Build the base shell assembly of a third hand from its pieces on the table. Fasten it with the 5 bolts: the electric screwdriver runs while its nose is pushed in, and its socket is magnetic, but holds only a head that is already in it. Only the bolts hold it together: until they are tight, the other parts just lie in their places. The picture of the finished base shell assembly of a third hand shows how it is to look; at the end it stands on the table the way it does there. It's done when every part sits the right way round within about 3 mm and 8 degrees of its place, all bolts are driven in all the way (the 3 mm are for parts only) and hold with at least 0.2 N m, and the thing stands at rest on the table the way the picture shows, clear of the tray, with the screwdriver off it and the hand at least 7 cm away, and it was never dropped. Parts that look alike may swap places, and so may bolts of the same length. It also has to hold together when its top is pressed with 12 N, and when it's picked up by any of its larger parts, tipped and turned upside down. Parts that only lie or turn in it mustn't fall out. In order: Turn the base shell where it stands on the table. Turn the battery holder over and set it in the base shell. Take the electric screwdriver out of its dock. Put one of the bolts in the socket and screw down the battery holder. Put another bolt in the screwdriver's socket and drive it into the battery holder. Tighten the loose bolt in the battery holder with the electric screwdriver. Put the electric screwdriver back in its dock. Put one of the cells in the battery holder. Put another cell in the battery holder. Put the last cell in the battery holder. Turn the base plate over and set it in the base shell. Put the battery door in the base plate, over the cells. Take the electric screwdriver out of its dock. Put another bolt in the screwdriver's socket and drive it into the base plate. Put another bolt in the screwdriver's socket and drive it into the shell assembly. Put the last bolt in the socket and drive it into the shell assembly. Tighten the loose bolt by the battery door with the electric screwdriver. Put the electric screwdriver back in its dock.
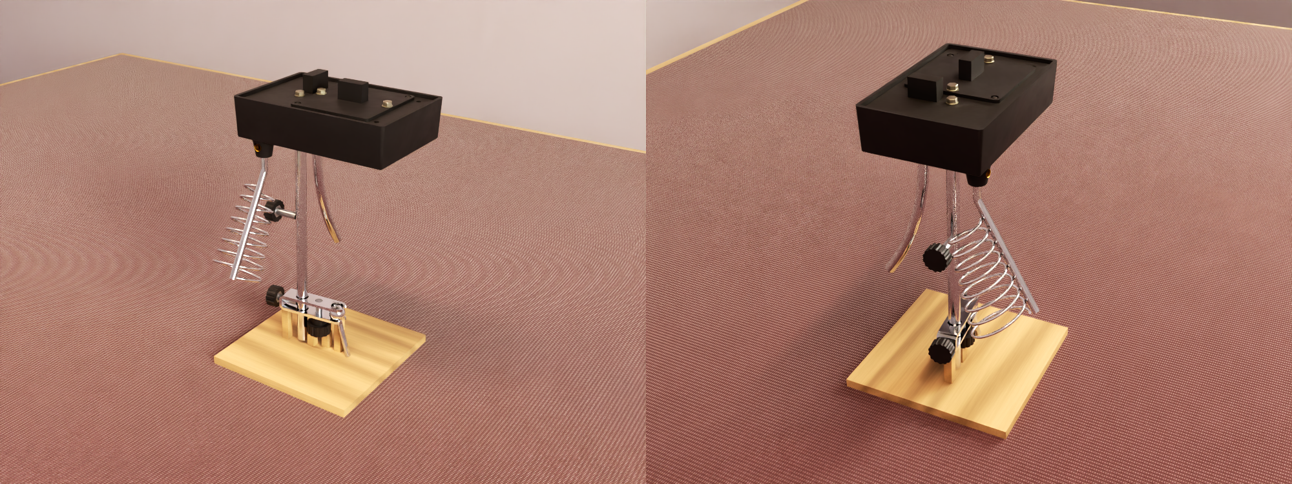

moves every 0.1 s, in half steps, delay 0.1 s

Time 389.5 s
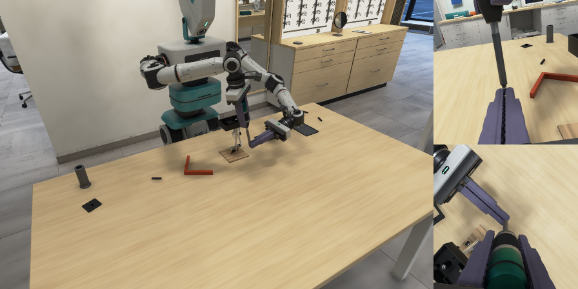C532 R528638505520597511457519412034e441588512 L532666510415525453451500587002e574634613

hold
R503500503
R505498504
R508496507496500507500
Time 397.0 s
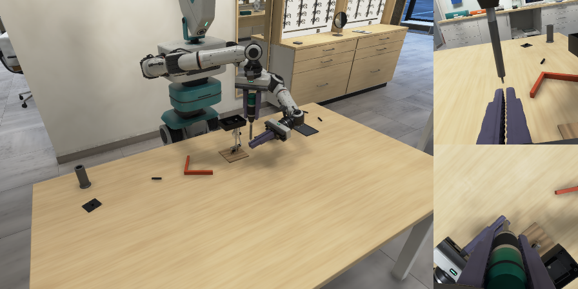C532 R532633509500600501407500536034e460579523 L532666510416525453451500587004e574634613

hold
hold
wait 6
R499490502499498502500 L507498504500500500505
R496472507499494502500 L520492515
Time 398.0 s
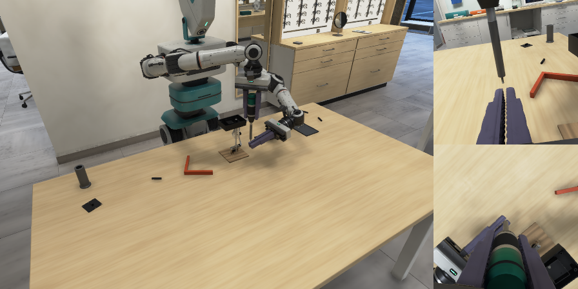C532 R532633509500600501407500536034e460579523 L532666510416525453451500587004e574634613

R489456520500484500500 L533486534499500502525
R474446540500468500500 L542482558
R463444555500456500500 L545484576497500501533
R452448562500450500500e453466489 L545486588497500503500e540494585
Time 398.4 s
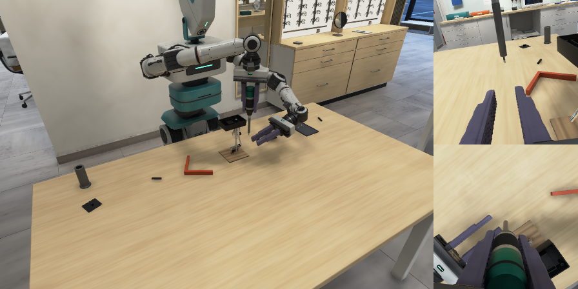C532 R529625513500600500403500523034e457575524 L539663517415525453451500587029e579634621

R448458567500448500500e450462492 L536484590498502506528
R447474571502448501500 L521480585
R448490574501448503500e459480491 L501476574499502504515
R448504569501450503500 L479476563497500503500
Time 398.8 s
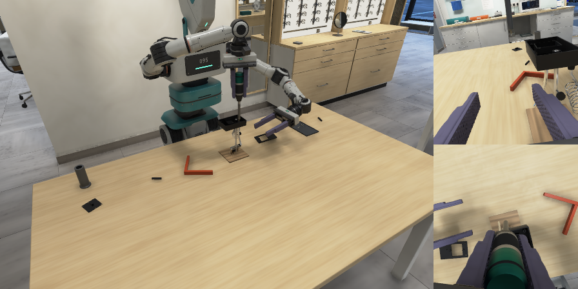C532 R519616527500600499401500485034e447568521 L547660536415522452451500587078e587632640

R453512560501458503500 L456478551497500503507
R467512544502470501500 L436478540498502506500
R481506525502482501500 L435480531
R492502512502492501500 L446484522
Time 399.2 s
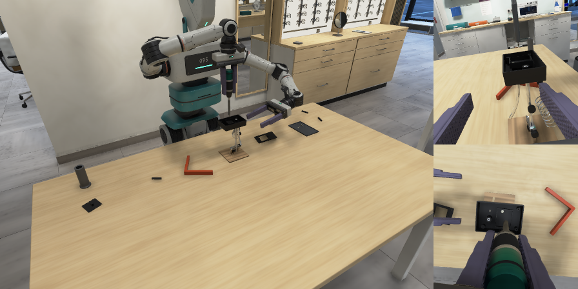C532 R509618540500600499412499453034e440567518 L536654549414519452451500587099e589630656

L466488514499500502500
L485496506
L497500501499502502505
L500500500
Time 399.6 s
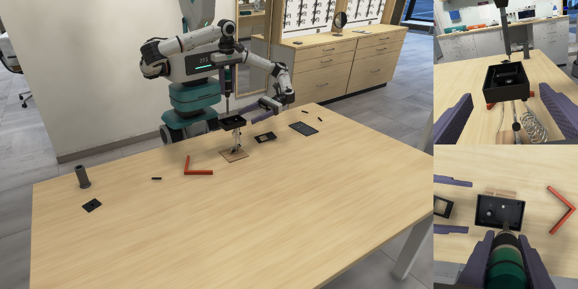C532 R509618541500600500413499451034e440567518 L530652551414518452451500587099e589630658

L500500500500500500500
hold
L499500502500500500497
hold
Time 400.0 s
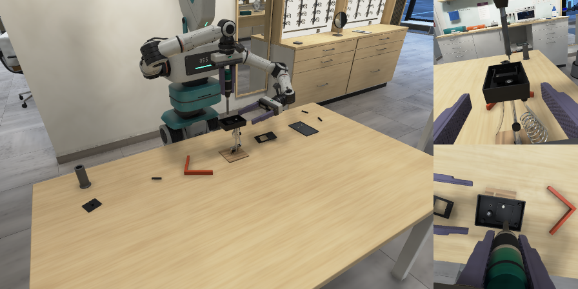C532 R509618541500600500413499451034e440567518 L530652551414518452451500587104e589630658

hold
L500500500500500500507
hold
hold
hold
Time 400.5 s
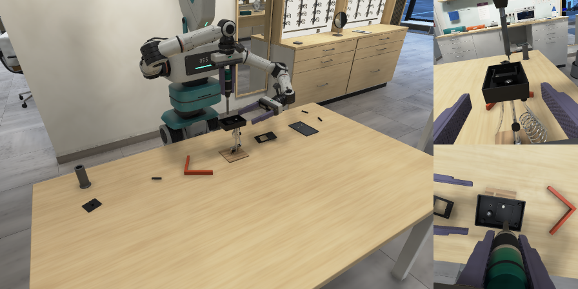C532 R509618541500600500413499451034e440567518 L530652551414518452451500587104e589630658

hold
hold
hold
hold
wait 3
